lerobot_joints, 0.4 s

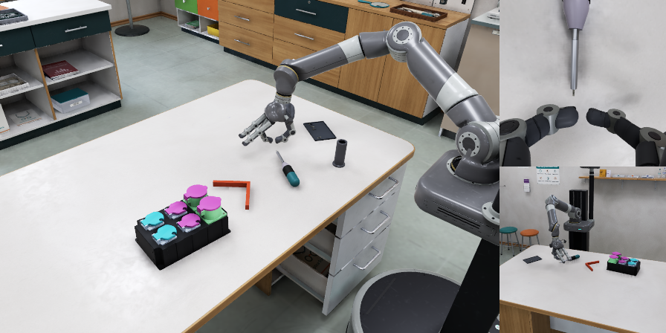R joints 23 60 48 77 -59 65 -47, 740 88 55, 8 13 -99, 53 83 15, 9, tips 0 -18 158, 30 125 157, 0 15 160, -30 123 159. Torso joints 681. Base. Camera -129 1197 915, 55 -61 -57, -74 -67 1
{"j1.pos": 23.1, "j2.pos": 59.6, "j3.pos": 47.9, "j4.pos": 76.8, "j5.pos": -58.7, "j6.pos": 65.2, "j7.pos": -46.9, "grip.pos": 6, "thumb_x.pos": 0.0, "thumb_y.pos": -17.8, "thumb_z.pos": 158.1, "index_x.pos": 30.3, "index_y.pos": 124.7, "index_z.pos": 156.8, "middle_x.pos": 0.0, "middle_y.pos": 14.7, "middle_z.pos": 160.0, "ring_x.pos": -30.3, "ring_y.pos": 122.7, "ring_z.pos": 158.9, "t1.pos": 681.3, "forward.pos": 0.0, "left.pos": 0.0, "turn_left.pos": 0.0}

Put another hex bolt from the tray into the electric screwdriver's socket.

{"j1.pos": 23.1, "j2.pos": 58.8, "j3.pos": 48.1, "j4.pos": 76.5, "j5.pos": -58.4, "j6.pos": 66.4, "j7.pos": -47.6, "grip.pos": 6, "thumb_x.pos": 0.0, "thumb_y.pos": -17.5, "thumb_z.pos": 157.9, "index_x.pos": 30.3, "index_y.pos": 124.4, "index_z.pos": 157.2, "middle_x.pos": 0.0, "middle_y.pos": 14.8, "middle_z.pos": 159.9, "ring_x.pos": -30.3, "ring_y.pos": 125.2, "ring_z.pos": 156.4, "t1.pos": 681.2, "forward.pos": 0.0, "left.pos": 0.0, "turn_left.pos": 0.0}
